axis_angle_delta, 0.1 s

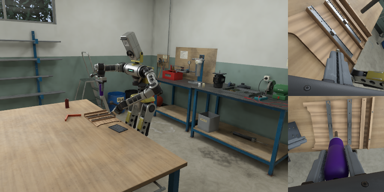R 441 24 292, 1 0 -100, 17 -98 0, 34. L 407 161 101, 15 -81 -56, -80 -44 42, 2. Base. Camera 1187 1720 708, -57 -78 -25, -81 58 3

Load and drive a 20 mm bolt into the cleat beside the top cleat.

right position: -1.2 3.1 -0.2; rotation: -0.02 -0.98 0.18 0.2; gripper: 2.4
left position: 0.4 -2.7 0.1; rotation: -0.59 -0.74 -0.34 19.3; gripper: 0.0
base: 0.0 0.0 0.0
